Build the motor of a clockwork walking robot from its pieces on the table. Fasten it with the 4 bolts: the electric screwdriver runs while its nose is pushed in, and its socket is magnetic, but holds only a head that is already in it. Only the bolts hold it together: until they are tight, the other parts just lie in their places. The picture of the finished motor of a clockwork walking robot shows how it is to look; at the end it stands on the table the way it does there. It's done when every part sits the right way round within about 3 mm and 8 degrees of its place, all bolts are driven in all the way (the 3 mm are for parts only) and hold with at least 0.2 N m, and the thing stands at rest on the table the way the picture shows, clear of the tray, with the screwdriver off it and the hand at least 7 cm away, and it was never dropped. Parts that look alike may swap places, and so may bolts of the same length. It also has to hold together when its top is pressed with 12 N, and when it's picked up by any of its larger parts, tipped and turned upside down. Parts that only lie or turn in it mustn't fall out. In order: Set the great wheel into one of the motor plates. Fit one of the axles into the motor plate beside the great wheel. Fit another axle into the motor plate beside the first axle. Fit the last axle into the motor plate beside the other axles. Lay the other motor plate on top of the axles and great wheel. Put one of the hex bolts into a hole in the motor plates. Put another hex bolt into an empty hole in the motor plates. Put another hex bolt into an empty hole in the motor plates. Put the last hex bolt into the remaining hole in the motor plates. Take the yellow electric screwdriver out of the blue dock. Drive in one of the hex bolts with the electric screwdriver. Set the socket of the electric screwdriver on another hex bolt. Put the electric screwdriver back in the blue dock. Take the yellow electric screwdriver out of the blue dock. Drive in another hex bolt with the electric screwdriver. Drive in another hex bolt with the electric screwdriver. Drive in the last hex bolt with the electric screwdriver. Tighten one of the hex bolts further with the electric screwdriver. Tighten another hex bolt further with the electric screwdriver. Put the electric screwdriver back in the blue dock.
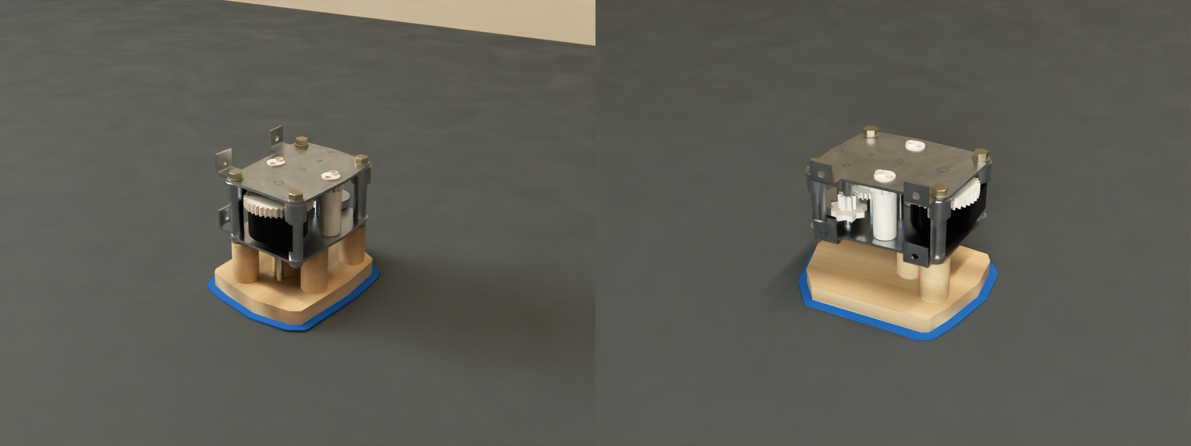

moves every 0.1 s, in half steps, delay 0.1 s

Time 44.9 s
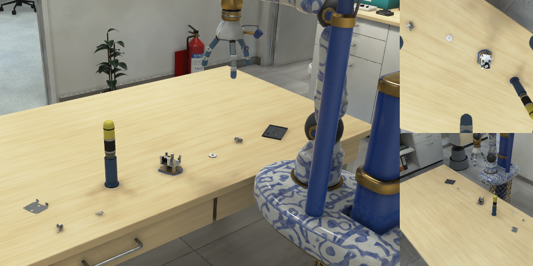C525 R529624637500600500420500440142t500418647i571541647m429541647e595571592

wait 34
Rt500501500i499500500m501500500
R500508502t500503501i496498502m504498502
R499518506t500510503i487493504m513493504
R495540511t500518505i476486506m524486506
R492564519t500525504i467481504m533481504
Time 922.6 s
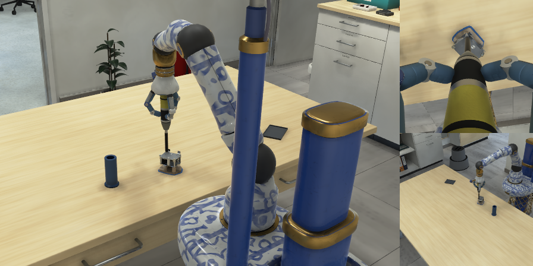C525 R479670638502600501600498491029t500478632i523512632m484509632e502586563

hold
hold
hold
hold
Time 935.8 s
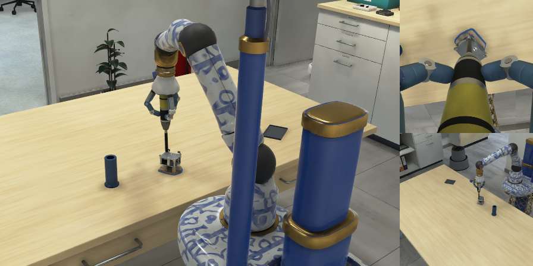C525 R479670638498600502600502491029t500478632i523512632m484509632e503586563

hold
hold
hold
hold
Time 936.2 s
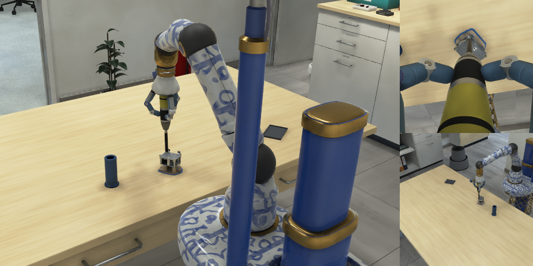C525 R479670638498600502600502491029t500478632i523512632m484509632e503586563

hold
hold
Ri480488485
hold
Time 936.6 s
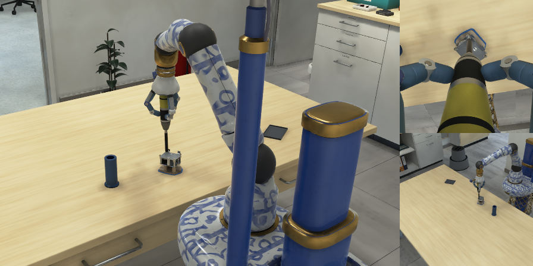C525 R479670638498600502600502491029t500478632i523512632m484509632e503586563

R502500500501500504500
R504500499503500507500m517489488
R507500497503500507500
hold
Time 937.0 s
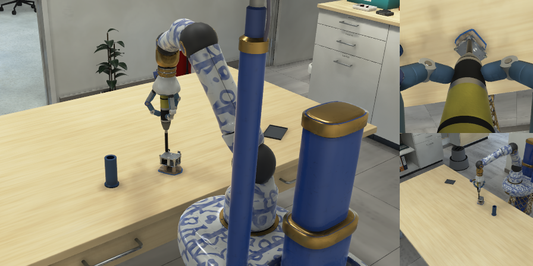C525 R479670638497600502600504491029t500478632i523512632m483509632e504585562

hold
hold
hold
R500500500
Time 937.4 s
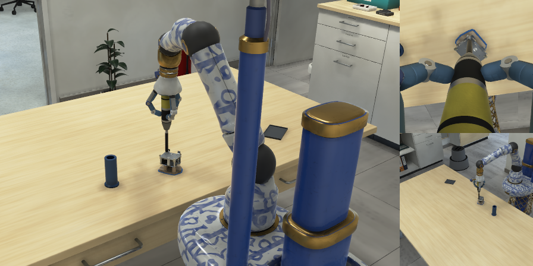C525 R480670638495600503599505491029t500478632i523512632m483509632e505584562

hold
hold
hold
hold
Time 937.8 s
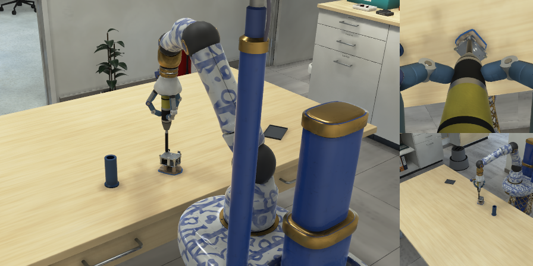C525 R480670638495600503599505491029t500478632i523512632m483509632e505584562

hold
hold
hold
hold
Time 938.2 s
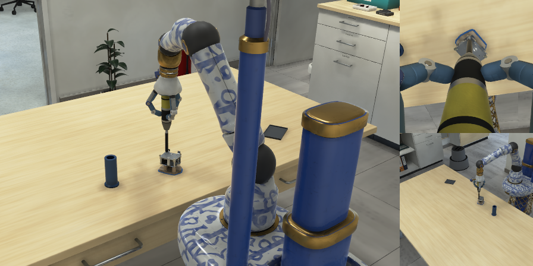C525 R480670638495600503599505491029t500478632i523512632m483509632e505584562

hold
hold
hold
hold
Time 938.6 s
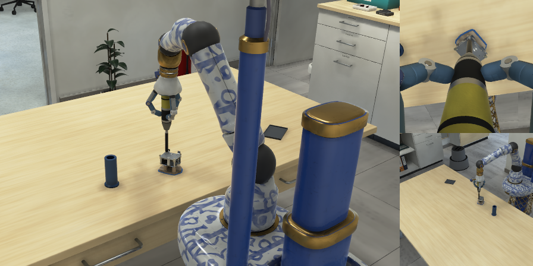C525 R480670638495600503599505491029t500478632i523512632m483509632e505584562

hold
hold
hold
hold
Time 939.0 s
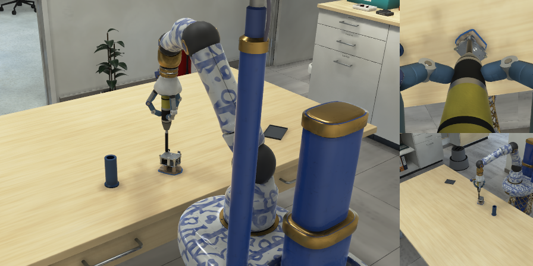C525 R480670638495600503599505491029t500478632i523512632m483509632e505584562

hold
hold
hold
hold
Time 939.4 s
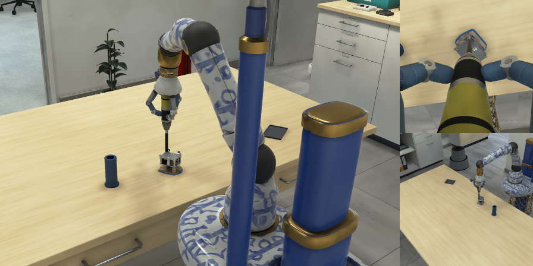C525 R480670638495600503599505491029t500478632i523512632m483509632e505584562

hold
hold
hold
R498500502
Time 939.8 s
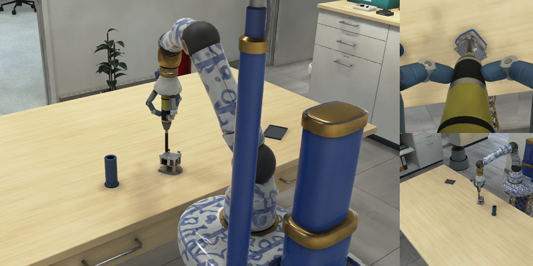C525 R480670638495600503599505491029t500478632i523512632m483509632e505584562

R495500503
hold
hold
hold
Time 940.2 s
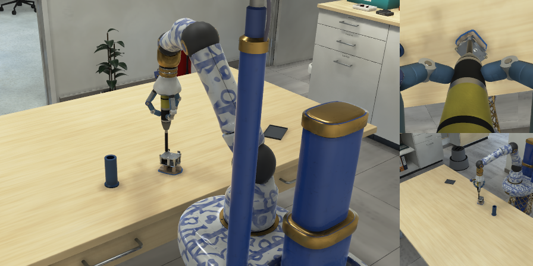C525 R479670638495600503599505491029t500478632i523512632m483509632e505584562

Rm518490488
hold
hold
hold
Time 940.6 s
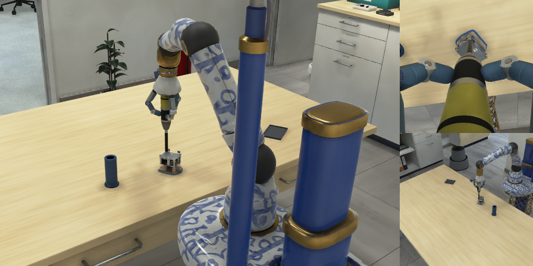C525 R479670638495600503599505491029t500478632i523512632m484509632e505584562

hold
hold
hold
hold
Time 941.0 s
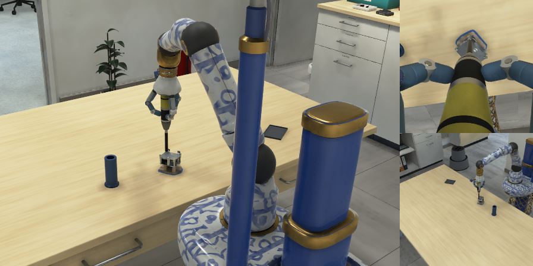C525 R479670638495600503599505491029t500478632i523512632m484509632e505584562

hold
hold
hold
hold
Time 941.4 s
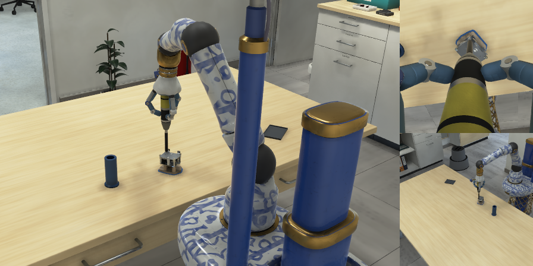C525 R479670638495600503599505491029t500478632i523512632m484509632e505584562

hold
hold
hold
hold
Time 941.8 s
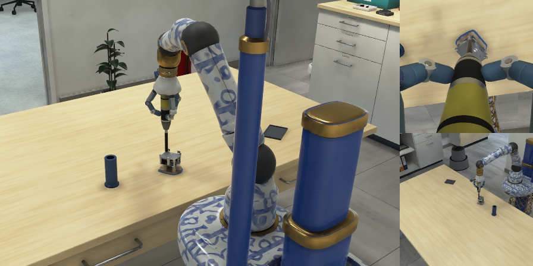C525 R479670638495600503599505491029t500478632i523512632m484509632e505584562

hold
hold
hold
hold
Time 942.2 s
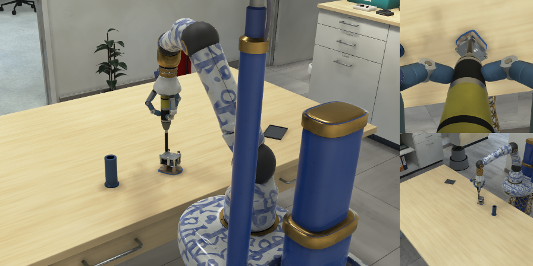C525 R479670638495600503599505491029t500478632i523512632m484509632e505584562

hold
hold
hold
hold
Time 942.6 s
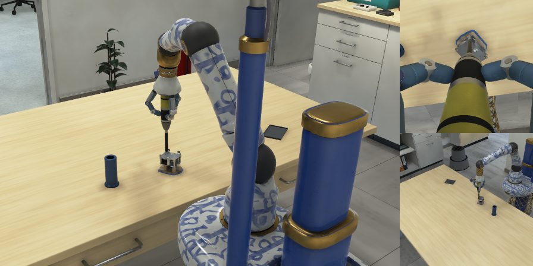C525 R479670638495600503599505491029t500478632i523512632m484509632e505584562

hold
R498502502
hold
hold
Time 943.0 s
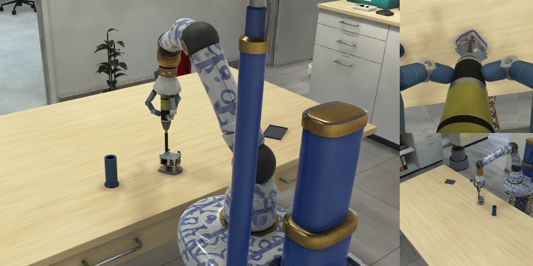C525 R479670638495600503599505491029t500478632i523512632m484509632e505585562

R498500500t500515488
hold
Ri479488485
hold
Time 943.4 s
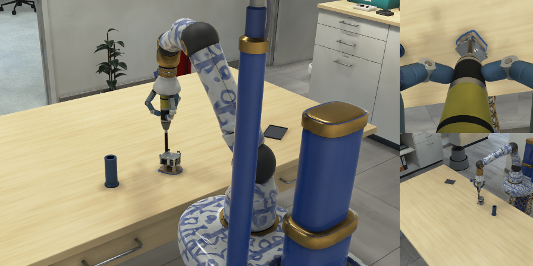C525 R479670638495600503599505491029t500478632i523512632m484509632e505585562

Rm518489487
hold
hold
hold
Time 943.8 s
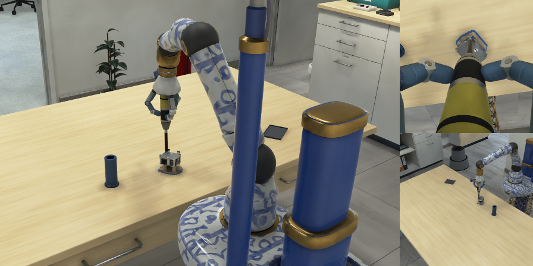C525 R479670638495600503599505491029t500478632i523512632m483509632e505585562

hold
hold
hold
hold
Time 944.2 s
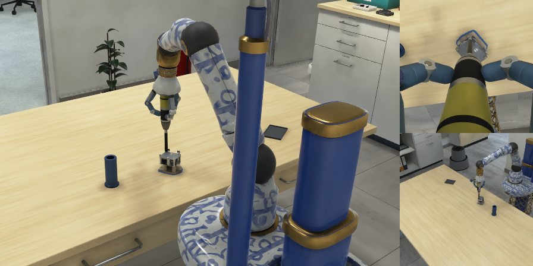C525 R479670638495600503599505491029t500478632i523512632m483509632e505585562

hold
hold
hold
hold
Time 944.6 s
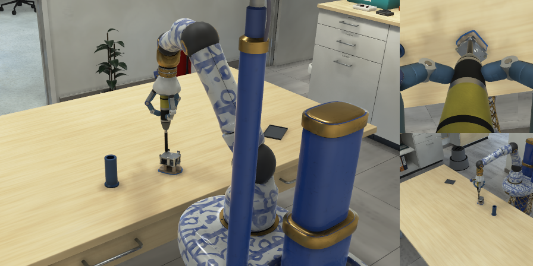C525 R479670638495600503599505491029t500478632i523512632m483509632e505585562

hold
hold
hold
hold
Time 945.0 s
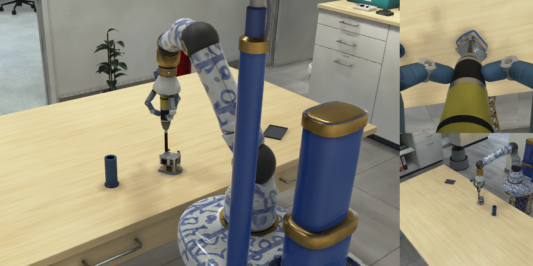C525 R479670638495600503599505491029t500478632i523512632m483509632e505585562

hold
hold
hold
hold
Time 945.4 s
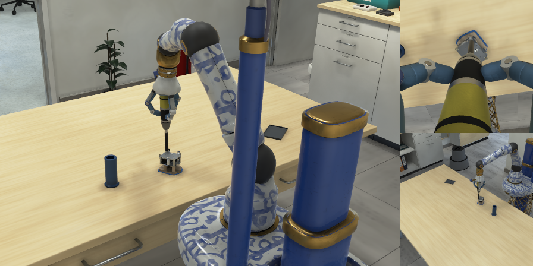C525 R479670638495600503599505491029t500478632i523512632m483509632e505585562

hold
hold
hold
R498500502
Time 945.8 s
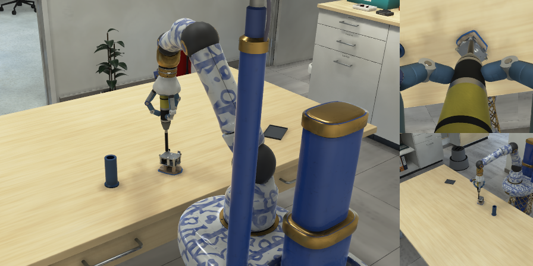C525 R479670638495600503599505491029t500478632i523512632m483509632e505585562

hold
hold
hold
hold
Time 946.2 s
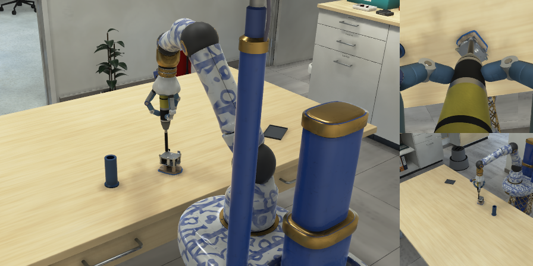C525 R478670638495600503599505491029t500478632i523512632m483509632e505585562

hold
Rt500515489
R500502500502500502500
hold
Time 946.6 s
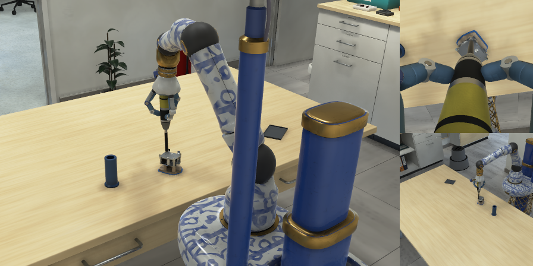C525 R478670638495600503599505491029t500478632i523512632m483509632e505585562

hold
hold
hold
hold
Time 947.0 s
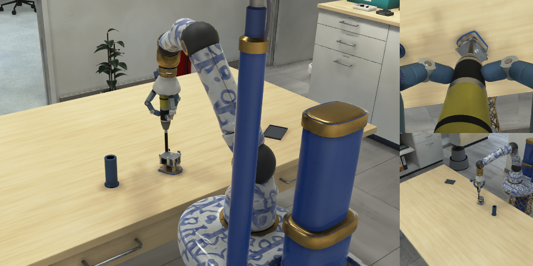C525 R479670638495600503599505491029t500478632i523512632m483509632e505584562

hold
hold
hold
hold
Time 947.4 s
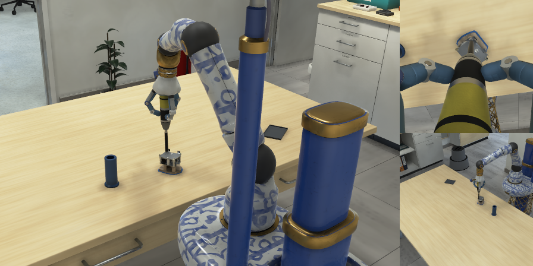C525 R479670638495600503599505491029t500478632i523512632m483509632e505584562

hold
hold
hold
hold
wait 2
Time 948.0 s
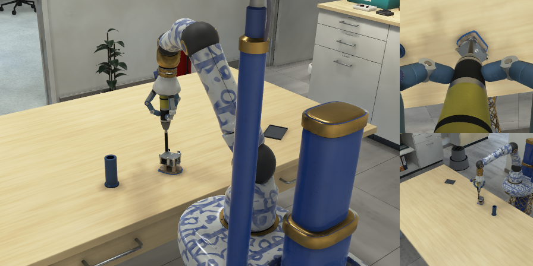C525 R479670638495600503599505491029t500478632i523512632m483509632e505584562

hold
hold
hold
hold
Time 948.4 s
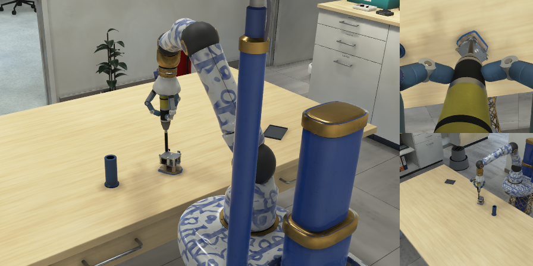C525 R479670638495600503599505491029t500478632i523512632m483509632e505584562

hold
hold
R502500500501500504500
R504500499501500506500
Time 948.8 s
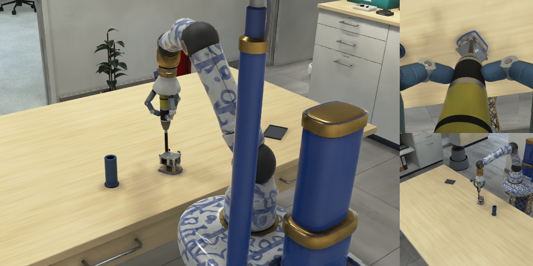C525 R479670638495600503599506491029t500478632i523512632m483509632e505584562

R507500497501500506500
hold
hold
Rm518489486
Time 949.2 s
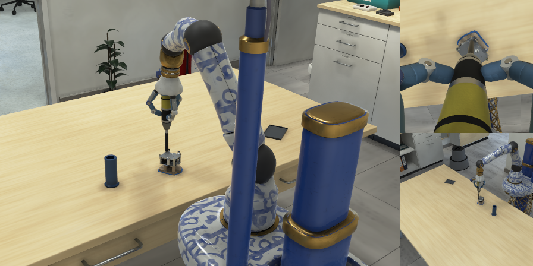C525 R480670638492600503599508491029t500478632i523512632m484509632e507583561

hold
hold
hold
hold
hold
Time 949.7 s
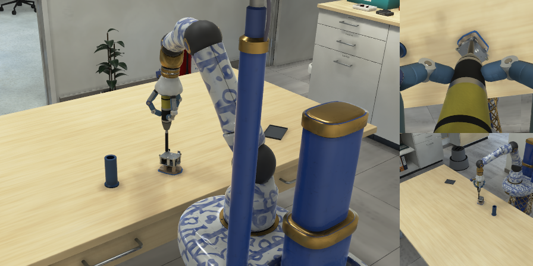C525 R480670638492600503599508491029t500478632i523512632m484509632e507583561

hold
hold
hold
hold
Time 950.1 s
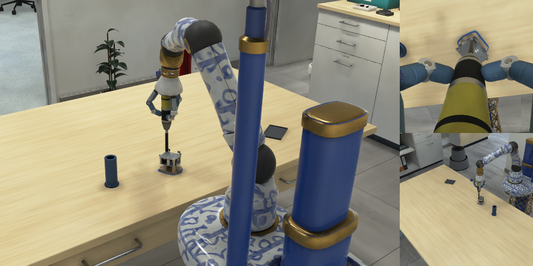C525 R480670638492600503599508491029t500478632i523512632m484509632e507583561

hold
hold
hold
hold
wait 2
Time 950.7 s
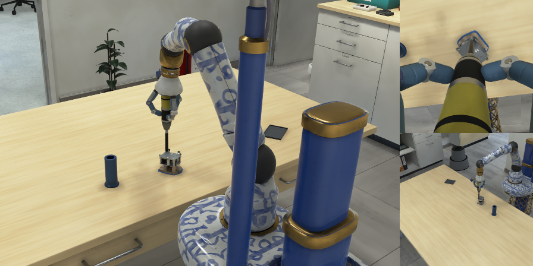C525 R480670638492600503599508491029t500478632i523512632m484509632e507583561

hold
hold
hold
hold
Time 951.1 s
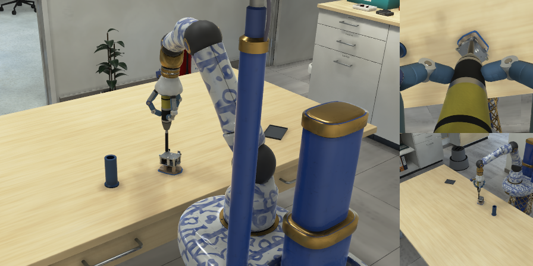C525 R480670638492600503599508491029t500478632i523512632m484509632e507583561

hold
hold
hold
hold
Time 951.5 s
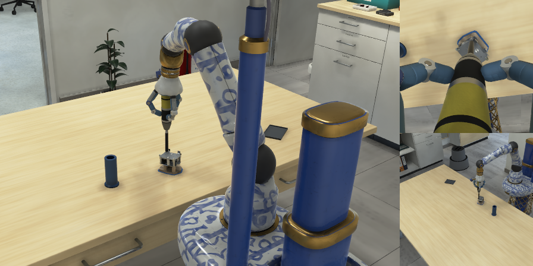C525 R480670638492600503599508491029t500478632i523512632m484509632e507583561

hold
hold
R496500499
hold
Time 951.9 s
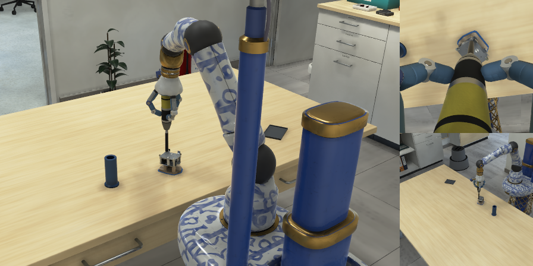C525 R480670638492600503599508491029t500478632i523512632m484509632e507583561

hold
hold
hold
hold
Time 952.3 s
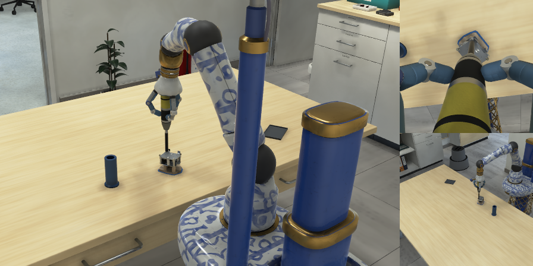C525 R479670638492600503599508491029t500478632i523512632m484509632e506583561

hold
hold
hold
hold
